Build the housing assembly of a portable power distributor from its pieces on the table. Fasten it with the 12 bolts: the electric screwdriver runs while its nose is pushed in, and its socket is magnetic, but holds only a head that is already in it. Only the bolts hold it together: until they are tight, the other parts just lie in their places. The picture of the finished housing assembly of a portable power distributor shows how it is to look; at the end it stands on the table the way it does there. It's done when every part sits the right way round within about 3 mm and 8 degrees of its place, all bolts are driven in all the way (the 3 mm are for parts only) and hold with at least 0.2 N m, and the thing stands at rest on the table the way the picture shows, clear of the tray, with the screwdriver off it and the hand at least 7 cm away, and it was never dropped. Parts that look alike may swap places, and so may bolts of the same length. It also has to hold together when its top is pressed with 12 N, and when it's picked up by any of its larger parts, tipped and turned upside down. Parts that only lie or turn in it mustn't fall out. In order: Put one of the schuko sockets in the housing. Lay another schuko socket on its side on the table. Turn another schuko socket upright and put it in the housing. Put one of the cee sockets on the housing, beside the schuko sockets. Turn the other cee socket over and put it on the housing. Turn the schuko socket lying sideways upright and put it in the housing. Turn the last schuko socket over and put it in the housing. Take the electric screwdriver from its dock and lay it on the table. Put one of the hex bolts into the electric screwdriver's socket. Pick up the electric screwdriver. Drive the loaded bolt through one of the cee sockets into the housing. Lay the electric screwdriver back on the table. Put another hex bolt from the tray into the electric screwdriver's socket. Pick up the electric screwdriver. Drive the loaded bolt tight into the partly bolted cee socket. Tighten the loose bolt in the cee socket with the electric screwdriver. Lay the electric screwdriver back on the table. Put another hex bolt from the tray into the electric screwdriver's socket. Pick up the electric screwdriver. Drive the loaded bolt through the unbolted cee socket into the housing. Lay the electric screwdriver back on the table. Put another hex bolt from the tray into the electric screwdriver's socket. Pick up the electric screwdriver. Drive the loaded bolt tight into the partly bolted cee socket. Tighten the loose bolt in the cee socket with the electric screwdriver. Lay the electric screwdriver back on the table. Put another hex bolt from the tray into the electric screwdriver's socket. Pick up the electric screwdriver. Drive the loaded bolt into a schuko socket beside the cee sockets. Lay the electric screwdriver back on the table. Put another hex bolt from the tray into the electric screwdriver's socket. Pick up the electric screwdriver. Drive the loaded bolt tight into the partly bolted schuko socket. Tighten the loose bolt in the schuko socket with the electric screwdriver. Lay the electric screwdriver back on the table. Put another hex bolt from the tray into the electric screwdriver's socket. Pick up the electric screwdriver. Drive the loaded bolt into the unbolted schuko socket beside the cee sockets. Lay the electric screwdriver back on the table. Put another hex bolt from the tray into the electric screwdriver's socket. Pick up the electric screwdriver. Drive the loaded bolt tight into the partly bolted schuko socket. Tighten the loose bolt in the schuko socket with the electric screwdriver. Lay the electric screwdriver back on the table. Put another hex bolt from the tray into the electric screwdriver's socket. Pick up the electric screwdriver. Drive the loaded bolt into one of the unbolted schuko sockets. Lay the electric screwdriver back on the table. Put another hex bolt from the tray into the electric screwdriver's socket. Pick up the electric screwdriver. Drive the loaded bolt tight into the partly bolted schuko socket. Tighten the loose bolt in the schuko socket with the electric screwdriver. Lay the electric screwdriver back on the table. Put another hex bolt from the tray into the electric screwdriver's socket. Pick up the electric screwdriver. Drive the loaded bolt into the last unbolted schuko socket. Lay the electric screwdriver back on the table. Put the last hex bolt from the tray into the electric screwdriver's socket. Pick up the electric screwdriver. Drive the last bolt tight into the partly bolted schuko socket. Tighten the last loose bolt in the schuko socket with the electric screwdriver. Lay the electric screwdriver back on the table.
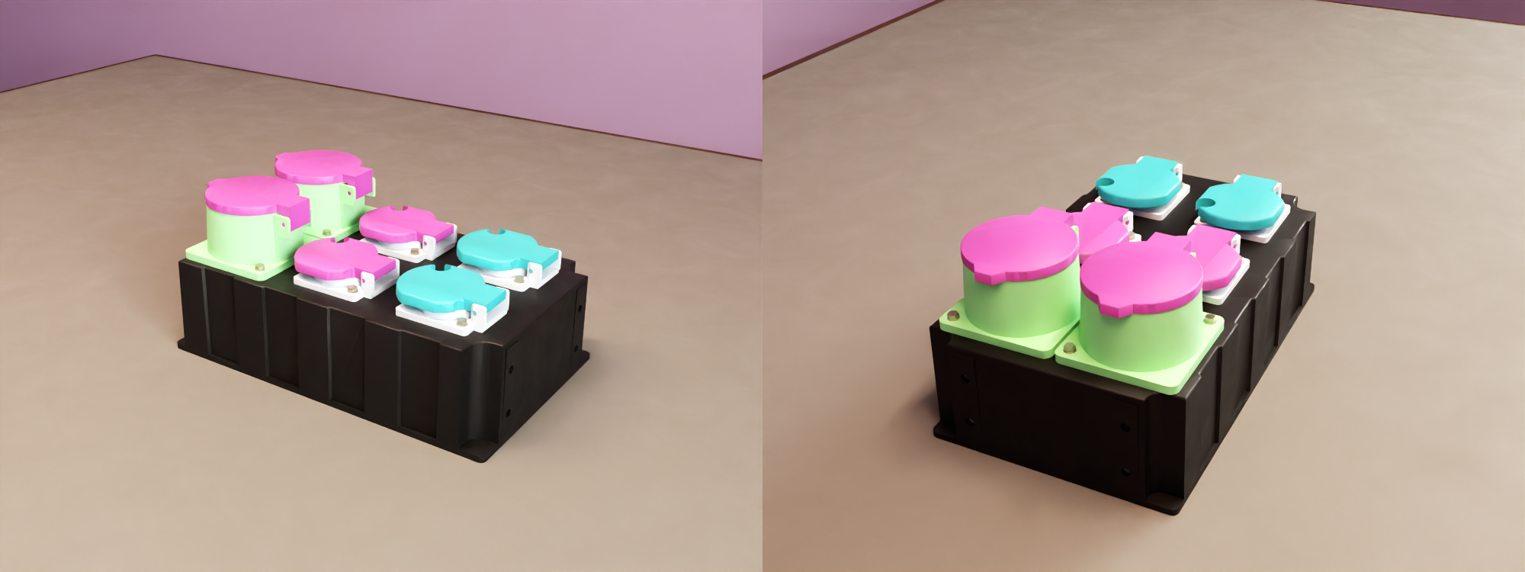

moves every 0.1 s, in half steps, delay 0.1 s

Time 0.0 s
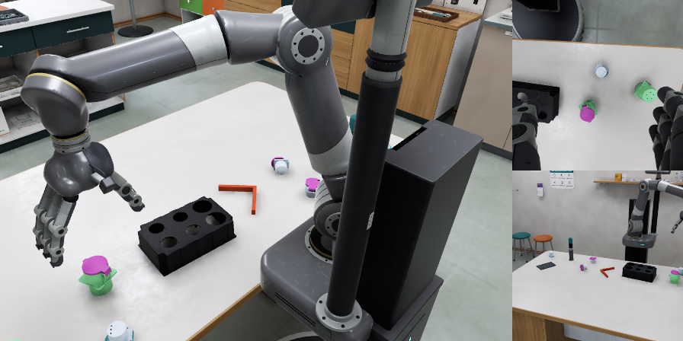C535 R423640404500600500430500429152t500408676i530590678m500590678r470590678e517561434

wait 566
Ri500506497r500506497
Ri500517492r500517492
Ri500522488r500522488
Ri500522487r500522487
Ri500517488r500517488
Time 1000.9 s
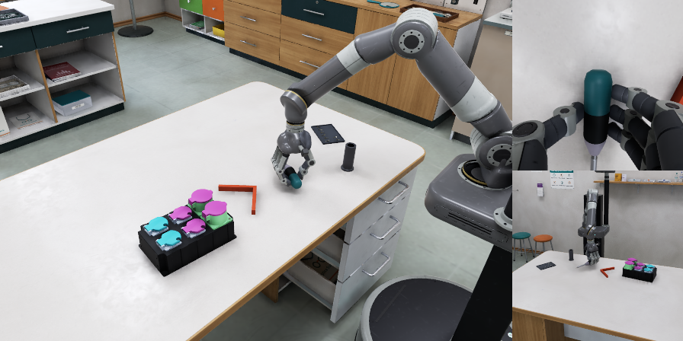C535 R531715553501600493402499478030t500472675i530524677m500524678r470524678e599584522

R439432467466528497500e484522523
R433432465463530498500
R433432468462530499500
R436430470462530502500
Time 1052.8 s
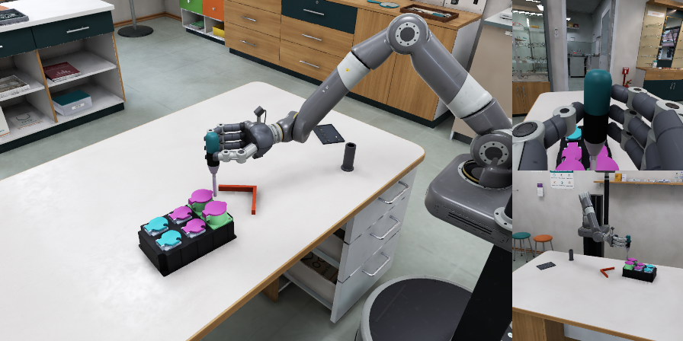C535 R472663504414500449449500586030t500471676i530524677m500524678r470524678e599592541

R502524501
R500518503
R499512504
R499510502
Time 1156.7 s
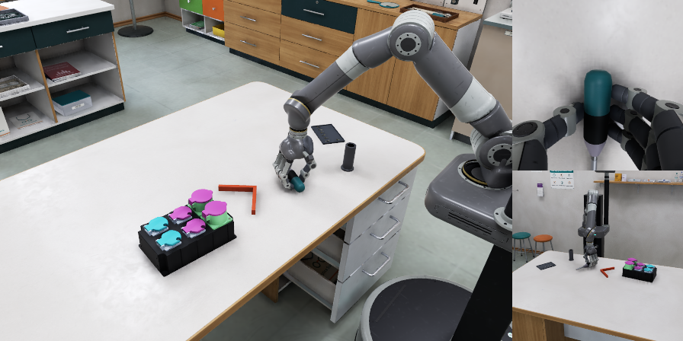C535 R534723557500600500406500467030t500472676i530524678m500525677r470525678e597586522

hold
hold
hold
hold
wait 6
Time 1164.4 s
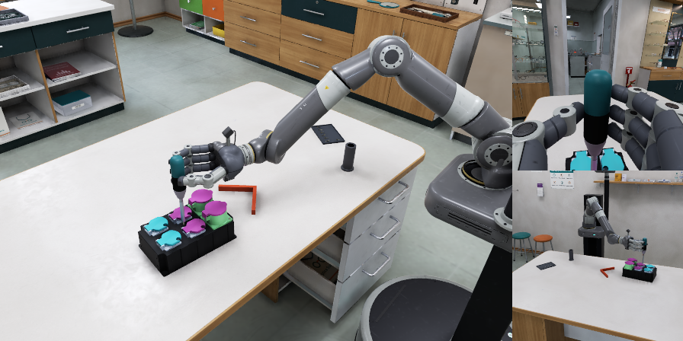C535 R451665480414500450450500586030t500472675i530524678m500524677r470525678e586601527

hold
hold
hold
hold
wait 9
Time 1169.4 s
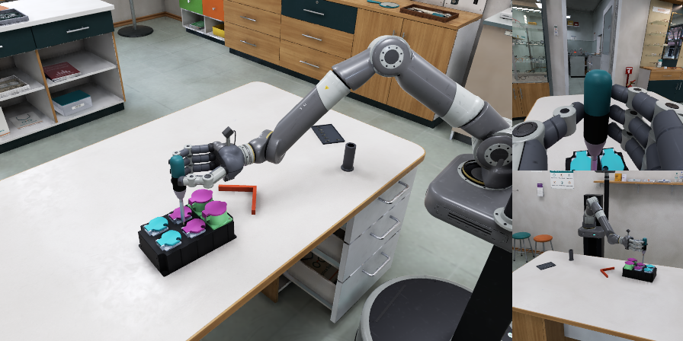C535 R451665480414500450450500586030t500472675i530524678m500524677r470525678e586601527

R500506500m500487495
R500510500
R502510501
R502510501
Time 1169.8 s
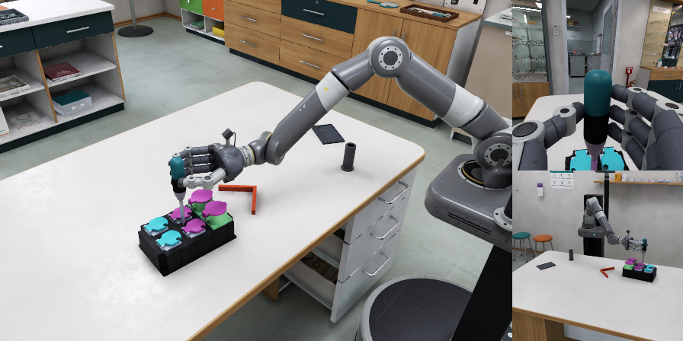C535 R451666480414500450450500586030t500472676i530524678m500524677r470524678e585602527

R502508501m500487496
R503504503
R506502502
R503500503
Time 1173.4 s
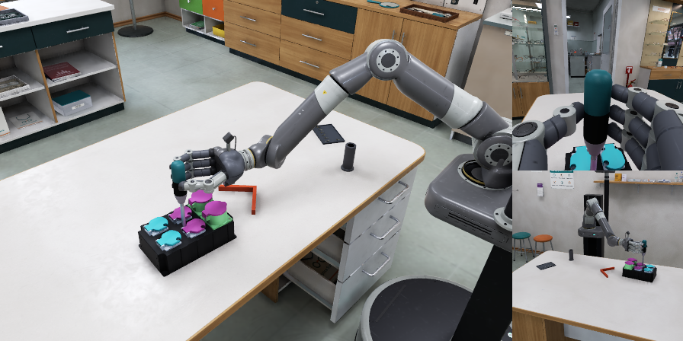C535 R452669480414500450450500586030t500472676i530524678m500524677r470524678e585603527

hold
hold
R502496501
hold
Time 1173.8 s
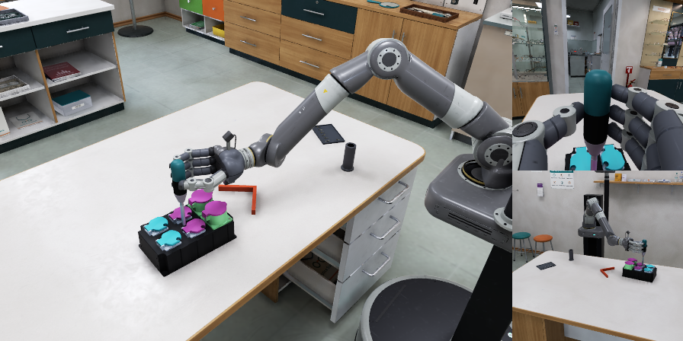C535 R452668480414501450450500586030t500472676i530524678m500524677r470524678e585603527

hold
hold
hold
hold
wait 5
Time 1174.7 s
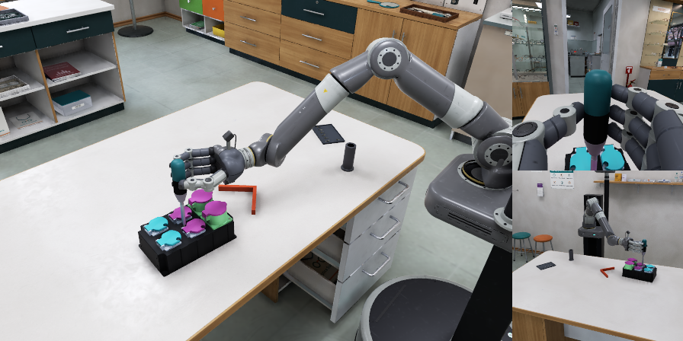C535 R452668480414500450450500586030t500472676i530524678m500524677r470524678e585602527

hold
hold
hold
hold
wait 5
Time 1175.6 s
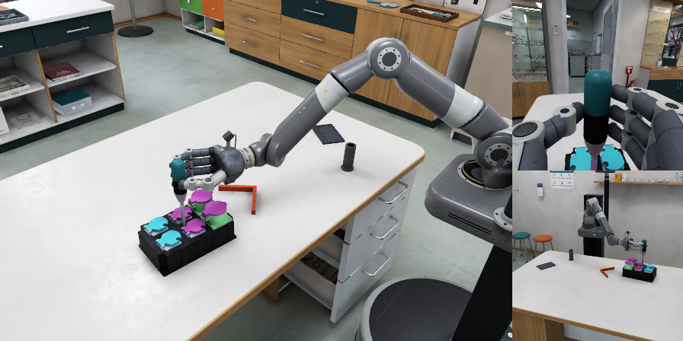C535 R452668480414500450450500586030t500472676i530524678m500524677r470524678e585602527

hold
hold
hold
hold
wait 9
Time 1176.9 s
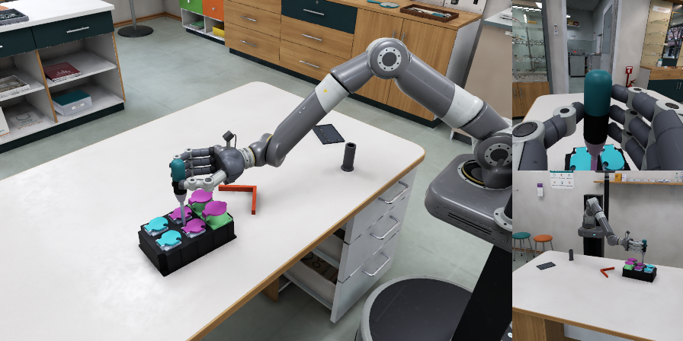C535 R452668480414500450450500586030t500472676i530524678m500524677r470524678e585602527

hold
hold
hold
hold
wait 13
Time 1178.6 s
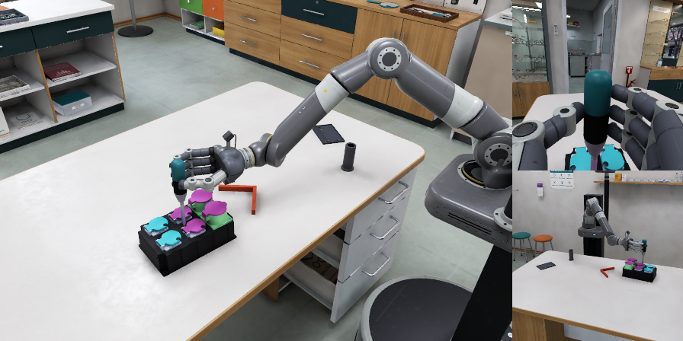C535 R452668480414500450450500586030t500472676i530524678m500524677r470524678e585602527

hold
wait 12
R500498500
R500500500
hold
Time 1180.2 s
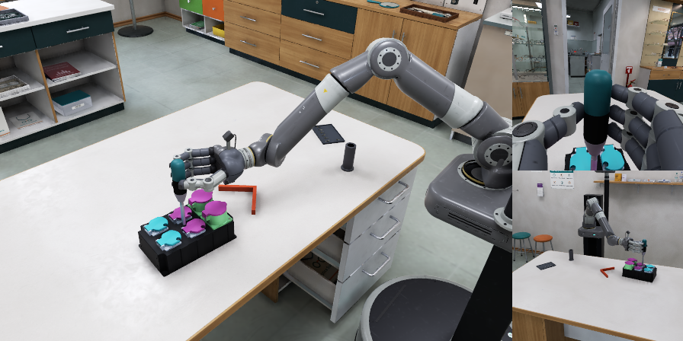C535 R452668480414500450450500586030t500472676i530524678m500524677r470524678e585603527

R500500500
R502502501
hold
R499500502
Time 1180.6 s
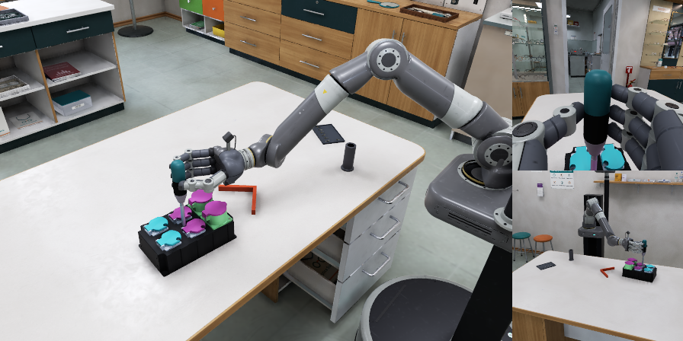C535 R452669480414501450450500586030t500472676i530524678m500524677r470524678e585603527

R497498497
R500498494
R504498495
R506498502
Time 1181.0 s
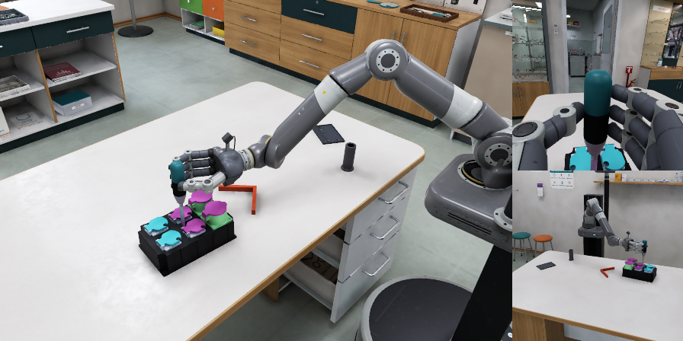C535 R451669479414501450450500586030t500472676i530524678m500524677r470524678e584603527

R504498508
R499498504
R496500499
R498500496
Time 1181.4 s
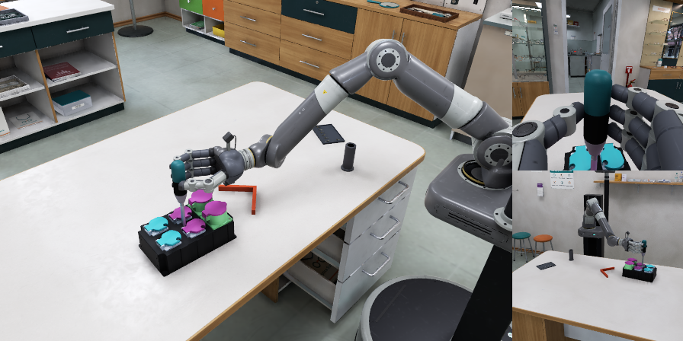C535 R451669480414500450450500586030t500472676i530524678m500524677r470524678e585603527

R504500495
R506500500
R502502504499500502500
R496500505
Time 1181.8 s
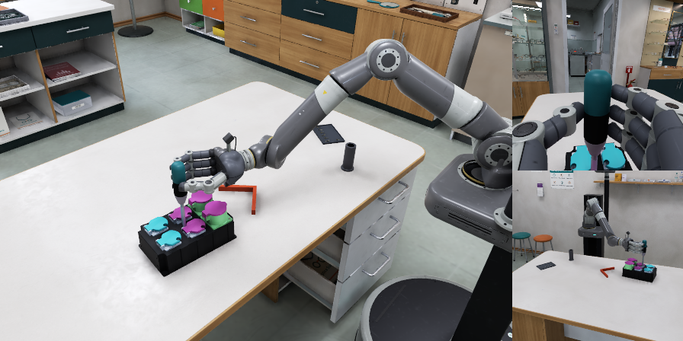C535 R452669480414500450450500586030t500472676i530524678m500524677r470524678e584604527

R494498500
R500498497
R504500498
hold
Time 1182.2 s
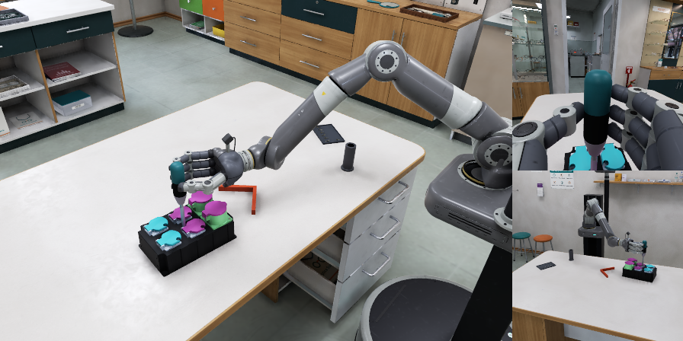C535 R451670480414500450450500586030t500472676i530524678m500524677r470524678e584604527

hold
hold
hold
hold
hold
hold
hold
hold
hold
Rm500488496
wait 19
Rr500488496
hold
hold
hold
hold
hold
hold
hold
hold
hold
hold
hold
hold
hold
hold
R503498500
hold
R500500503
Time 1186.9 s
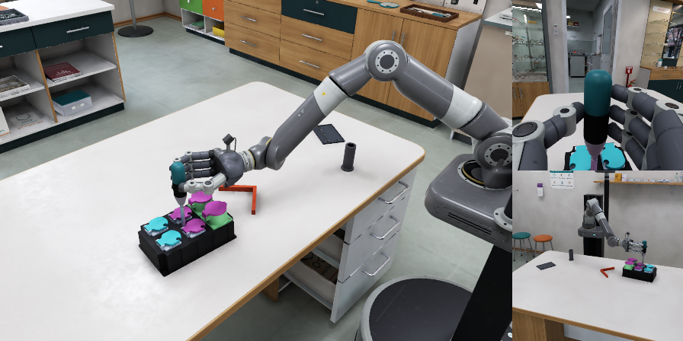C535 R452670480414500450450500586030t500472675i530524678m500524677r470525678e584604527

R500502506
R499502502
R498500496
R501500496
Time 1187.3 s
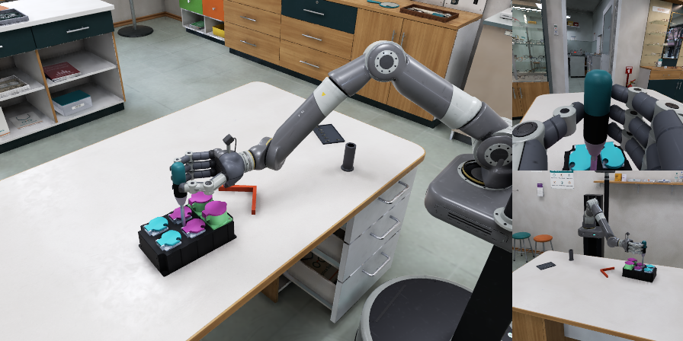C535 R451670480414500450450500586030t500472676i530524678m500524677r470524678e584605528

R507500501
R505500504
R499500504
R494500500
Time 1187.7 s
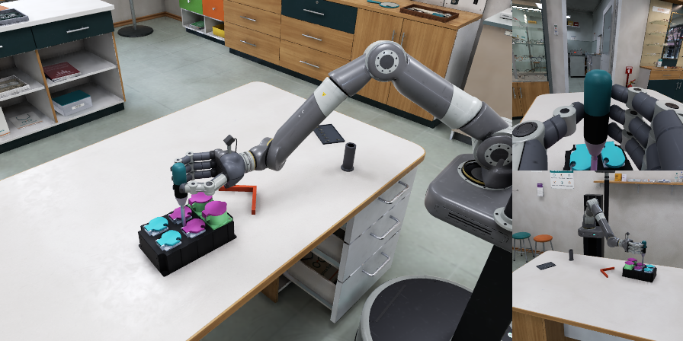C535 R452671480414500450450500586030t500472675i530524678m500524677r470525678e584604528

R497498495
R502498494
R508498496
R506498502
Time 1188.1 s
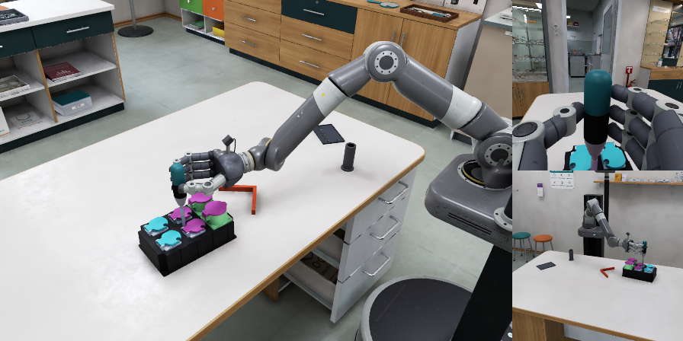C535 R451671480414500450450500586030t500472675i530524678m500524677r470525677e584605527

R498498506
R495500503
R497500497
R501500496
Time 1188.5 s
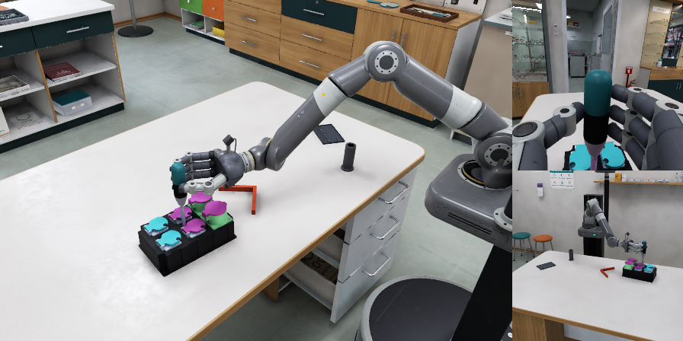C535 R451671480414500450450500586030t500472676i530524678m500524677r470524677e584605528

R508500499
R506500502
R497502503
hold
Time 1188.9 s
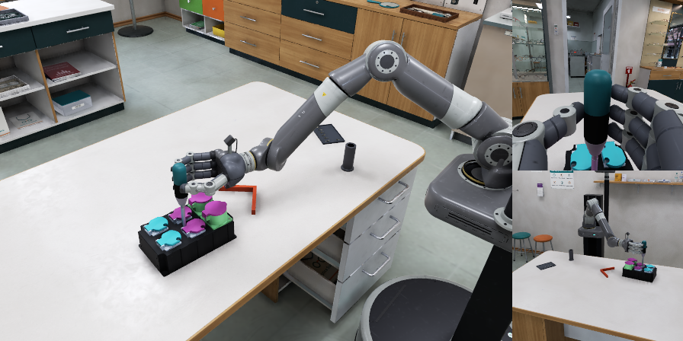C535 R452671480414500450450500586030t500472675i530524678m500524677r470525678e584605527

hold
hold
hold
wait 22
Ri500486495
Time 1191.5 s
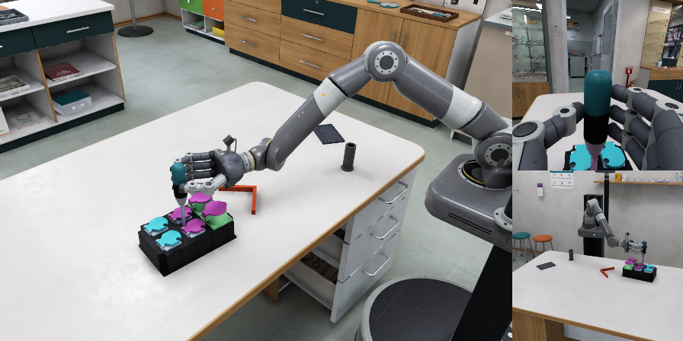C535 R452671480414500450450500586030t500472676i530524678m500524677r470525677e584605528

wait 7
Rt500525490r500488497
hold
hold
hold
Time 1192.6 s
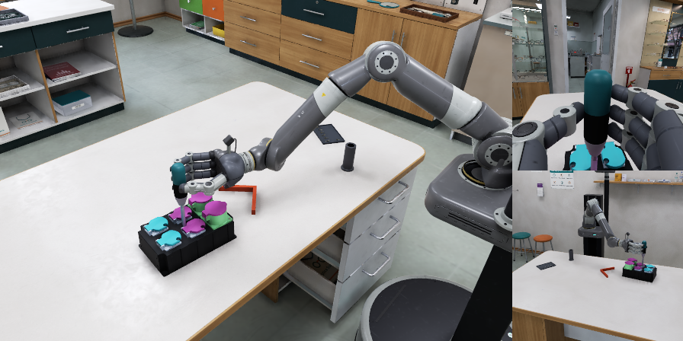C535 R452671480414500450450500586030t500472675i530524678m500525677r470525678e584605528

hold
Rt500524491
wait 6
R502506501
R502512501
R502516501
R500518500
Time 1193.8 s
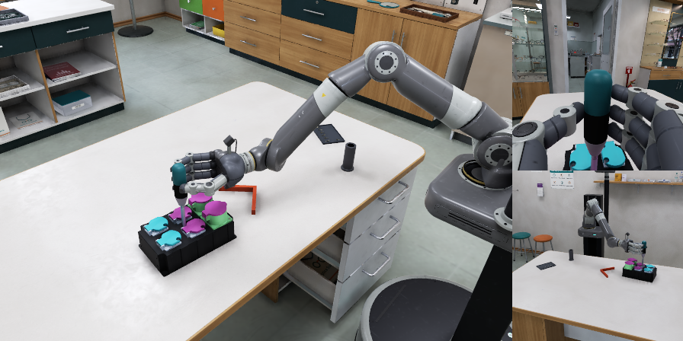C535 R452671480414499450450500586030t500472675i530524678m500525677r470525678e584605528

hold
R500516500
hold
hold
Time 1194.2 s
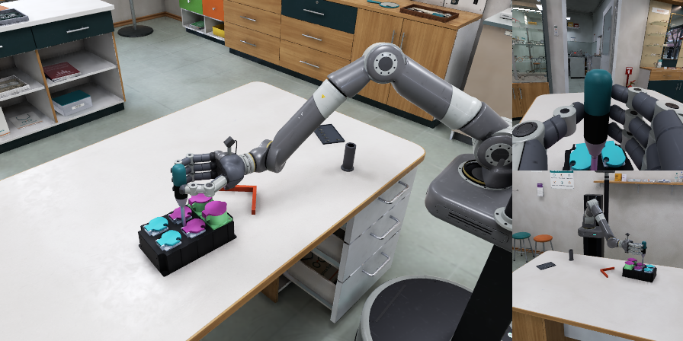C535 R452672480414499450450500586030t500472675i530524678m500525677r470525678e583606528

hold
R500516500
hold
hold
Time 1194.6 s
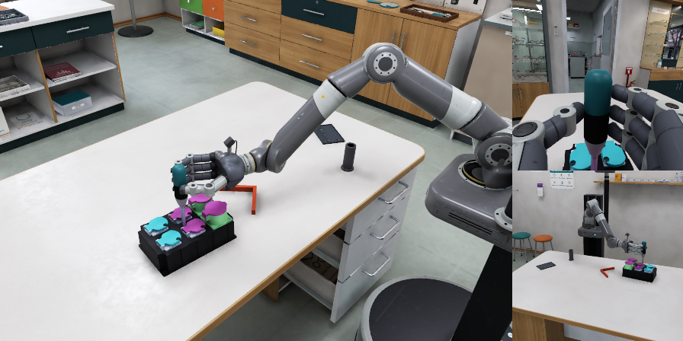C535 R452672480414499450450500586030t500472675i530524678m500525677r470525678e583606528

R499516502
hold
R502518501
hold
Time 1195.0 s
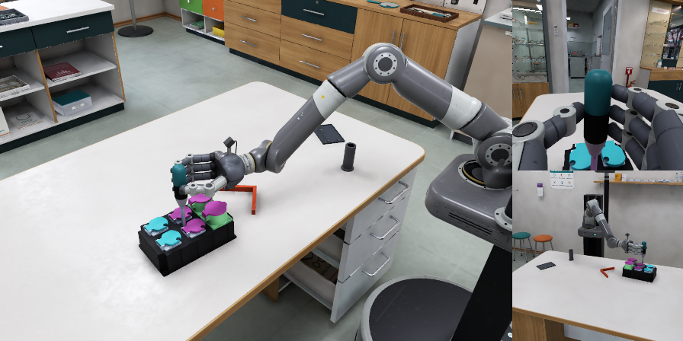C535 R452672480414499450450500586030t500472675i530525678m500525677r470525678e583606528

R500516500
hold
hold
hold
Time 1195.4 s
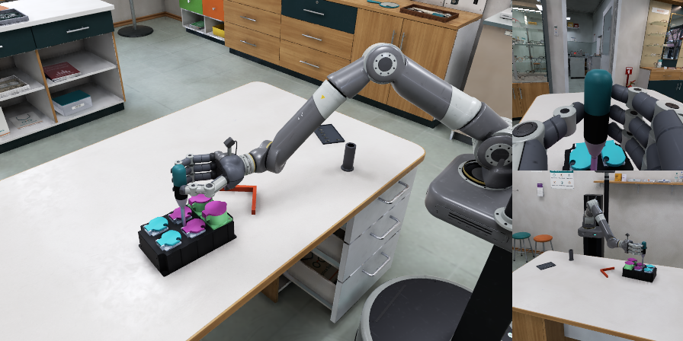C535 R452672480414499450450500586030t500472675i530524678m500525677r470525678e583606528

Re494500485
hold
R500512500
R502506501
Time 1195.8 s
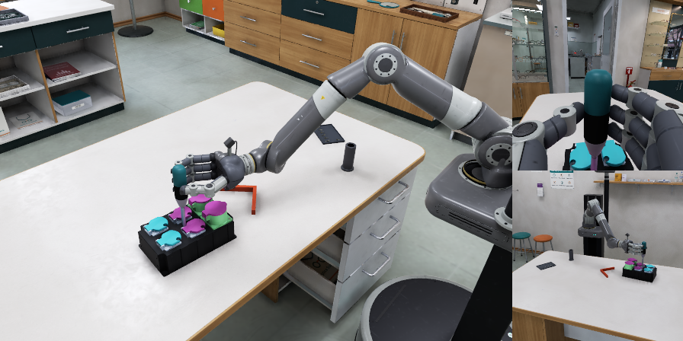C535 R452672480414499450450500586030t500472675i530524678m500525677r470525678e583606526

R501502498
hold
R500488500r500487496
R499452504
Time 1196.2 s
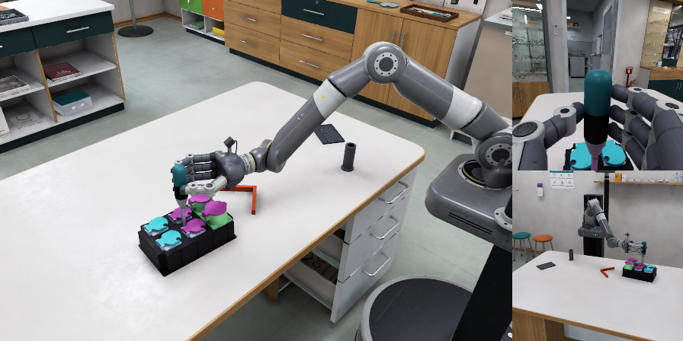C535 R452672480414500450450500586030t500472675i530524678m500525677r470525678e583604526

R499430504
R502444501
hold
hold
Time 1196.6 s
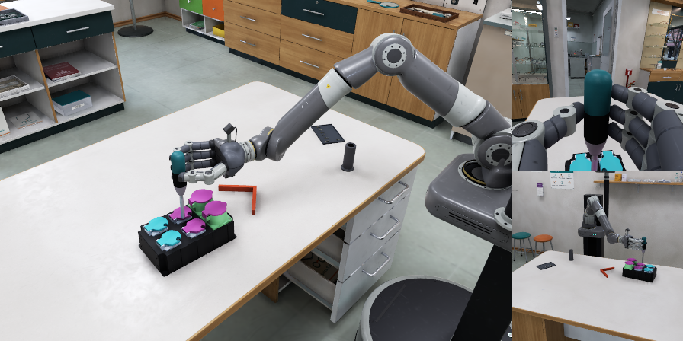C535 R452662480414500450450500586030t500472675i530524678m500525677r470525678e587599525

hold
hold
hold
hold
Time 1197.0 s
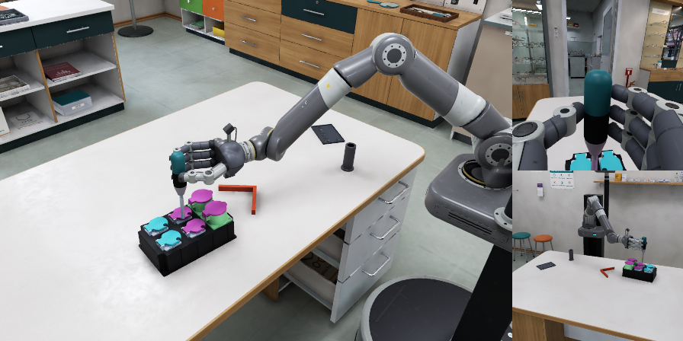C535 R452662480414500450450500586030t500472675i530524678m500525677r470525678e587599525

hold
hold
hold
hold
hold
R500498500
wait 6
R502490501
R502480501
R509468508504496495500
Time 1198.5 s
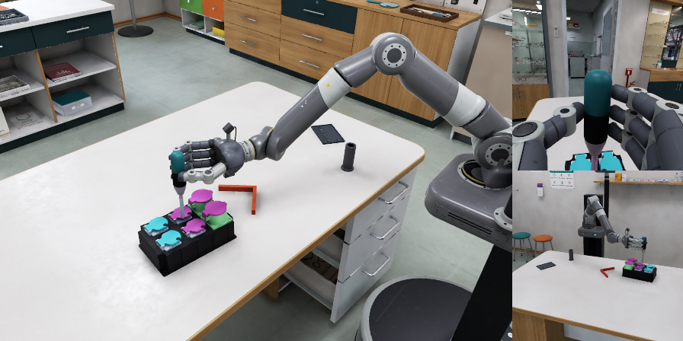C535 R452661481414500450450500586030t500472675i530524678m500525677r470525678e587599525

R520462517508490491500
R536464535510484485500
R548476548514478480500
R555488562519474477500e535460495
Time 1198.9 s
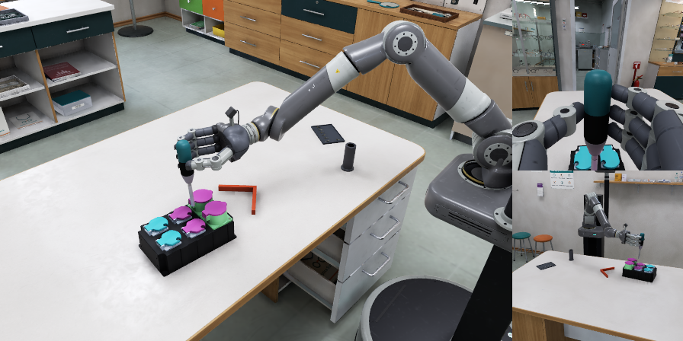C535 R457655485419510443442500582030t500472675i530524678m500525677r470525678e593591527

R561498567523470475500e522468471
R563506565526468472500e511482478
R563516568527468473500
R563526571529468475500
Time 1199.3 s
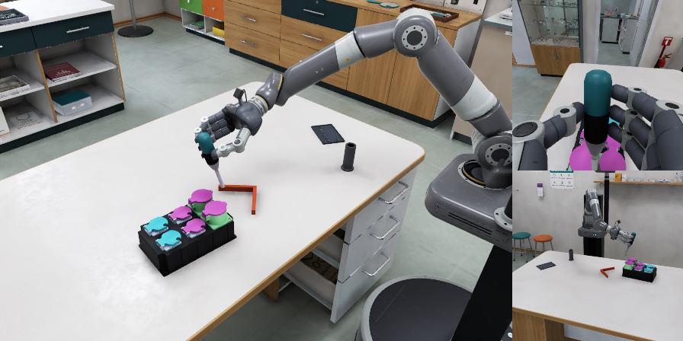C535 R473656501440539430424499565030t500472675i530524678m500525677r470525678e599584525

R561536567531468476500
R558544562531468479500
R558552559531470482500
R561558559530470483500
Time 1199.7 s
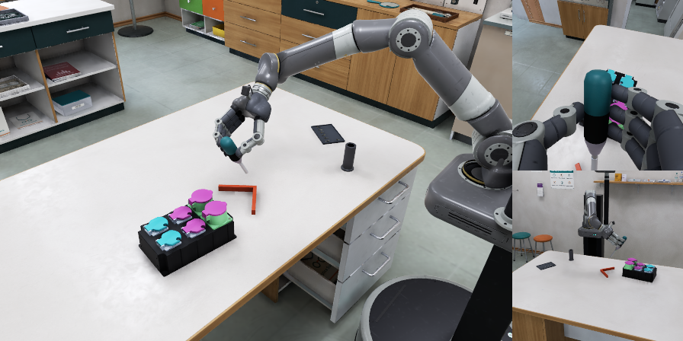C535 R485665513461560430412499548030t500472675i530524678m500525677r470525678e598586527

R562560563531470484500
R562562560533470486500e487514497
R563566553533470489500
R564568548533470491500
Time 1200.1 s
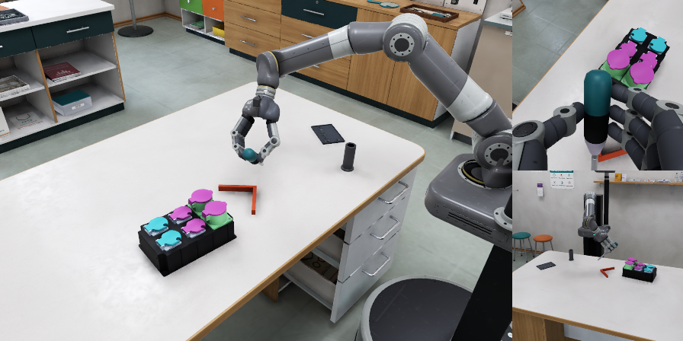C535 R499679526482578441404499528030t500472675i530524678m500525677r470525678e596589529

R564570554535472493500
R565566557535472493500r500486495
R563562553535470495500
R561562551535470498500
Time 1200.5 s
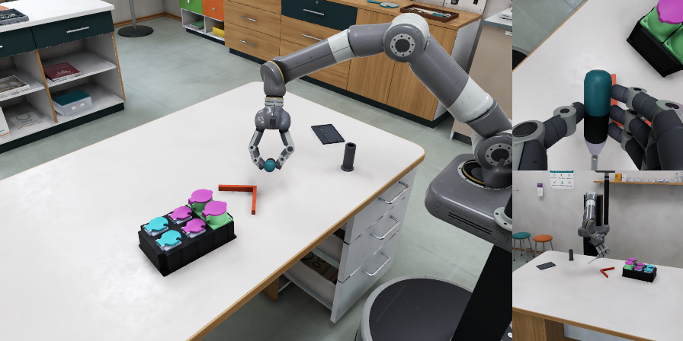C535 R513694539496592460400499507030t500472675i530524678m500525677r470525678e596589527

R560562553537470500500
R560564553536472501500
R560562550533474501500
R555558543529476503500e504490477
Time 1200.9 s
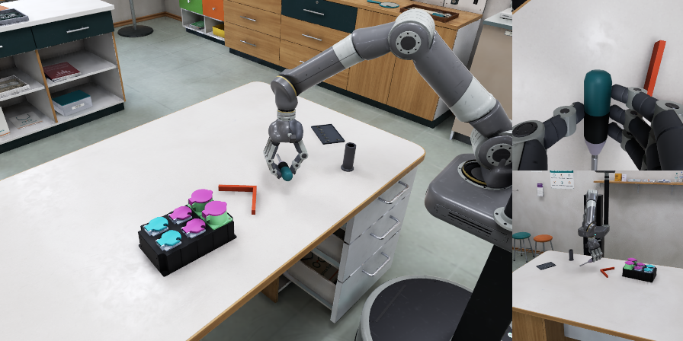C535 R526709551501599484401499486030t500472675i530524678m500525677r470525678e597586524

R541552535523480504500
R526544522516488503500
R515532513509494502500i500487496
R507520504
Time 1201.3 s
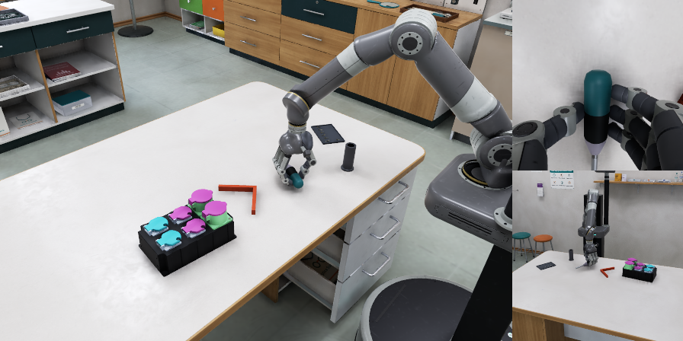C535 R534720558500600499404499474030t500472675i530524678m500525677r470525678e597585521

R503510500
R500504500501500498500
hold
R500498500
